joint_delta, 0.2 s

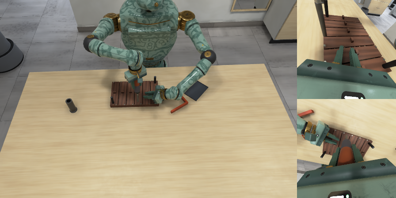R joints 121 20 -90 80 -118 120 -10, 574 -82 214, 0 0 -100, 50 -86 0, 34. L joints 98 24 -110 78 -34 57 -114, 520 -31 40, -30 -83 -46, -94 34 0, 20. Torso joints 185. Base. Camera 1361 -21 1190, -58 0 -82, 2 100 -1

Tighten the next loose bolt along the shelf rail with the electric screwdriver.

R499482503490501499509466 L500499498499498498501500 B500500500
